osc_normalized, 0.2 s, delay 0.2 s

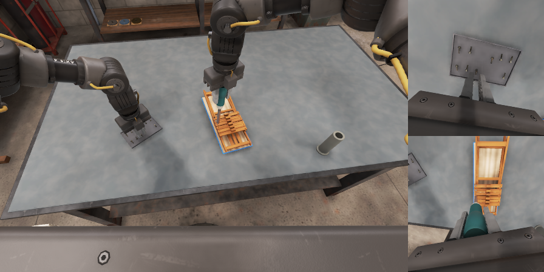R 564 -58 208, 2 0 -100, 50 -86 1, 35. L 537 253 32, 0 0 -100, 66 -75 0, 12. Base. Head 0 58. Camera 120 0 677, 53 0 -85, 0 -100 0

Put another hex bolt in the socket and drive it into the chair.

[0.015, 0.010, -0.013, 0.000, 0.000, 0.000, 1.00, -0.004, 0.000, -0.030, 0.000, 0.000, 0.000, 0.77, 0.000, 0.000, 0.000, 0.000, 0.000]
